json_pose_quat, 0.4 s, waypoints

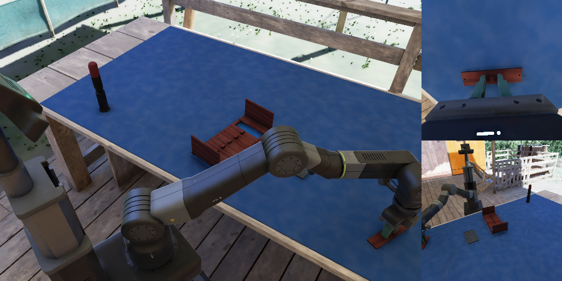R 646 -441 20, -1 -1 -100, 99 -13 -1, 26. Base. Camera -134 -589 958, 44 59 -68, 79 -61 -2
{"arm": {"position": [0.646, -0.441, 0.020], "rotation": [0.000, -0.753, -0.658, 0.004], "gripper": 0.026}, "base": [0.000, 0.000, 0.000]}

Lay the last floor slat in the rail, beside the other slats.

{"arm": {"position": [0.646, -0.440, 0.019], "rotation": [0.001, -0.753, -0.658, 0.004], "gripper": 0.000}}
